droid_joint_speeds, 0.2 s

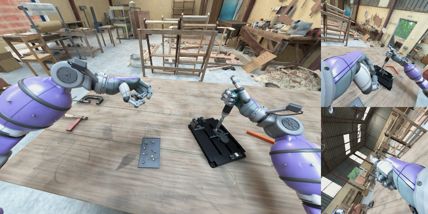R joints 49 34 -7 94 118 -44 23, 572 -151 271, 1 99 14, 100 -1 3, 0, tips 65 95 80, 22 34 63, 5 32 61, -12 31 58. L joints 64 58 -22 119 104 -59 35, 447 105 286, -29 -77 -57, -92 38 -4, 5, tips 17 -32 106, 18 -62 107, 6 -43 74, -10 -40 66. Torso joints 388. Base. Head 10 42. Camera 182 15 514, 73 13 -67, 18 -98 0

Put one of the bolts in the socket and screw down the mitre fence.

[-0.01, -0.02, 0.01, -0.03, 0.01, -0.02, -0.04, 1.00, 0.000, 0.000, 0.000, 0.000, 0.000, 0.000, 0.000, 0.000, 0.000, 0.000, 0.000, 0.000, 0.00, 0.00, 0.00, 0.00, 0.00, 0.00, 0.00, 0.95, 0.000, 0.000, 0.000, 0.000, 0.000, 0.000, 0.000, 0.000, 0.000, 0.000, 0.000, 0.000, 0.000, 0.000, 0.000, 0.00, 0.00, 0.00]
